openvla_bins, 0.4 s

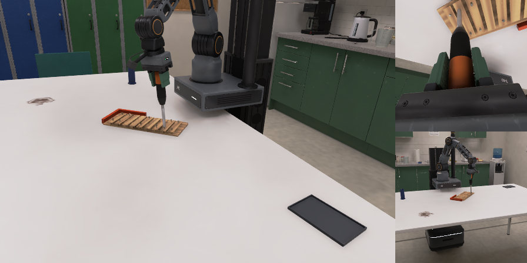R -131 -175 1051, 13 86 49, -84 -16 51, 33. Base. Camera 469, 3 -91 -41

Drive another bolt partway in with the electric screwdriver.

134 128 125 132 124 136 0 128 128 128
